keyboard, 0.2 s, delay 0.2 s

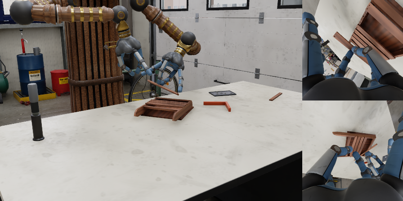R -86 276 1543, 21 97 14, 81 -26 53, 7, tips 0 -13 179, 146 0 157, 0 13 178, -143 0 160. L 45 352 1632, -54 76 -36, 42 62 67, 0, tips 0 9 179, 132 0 169, 0 -9 179, -127 0 172. Base. Camera 1266, 0 27 96, 100 2 0

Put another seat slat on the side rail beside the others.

R> a3 r1 s2 k2 j3 L> d5 f9 w3 i5 q2 l5
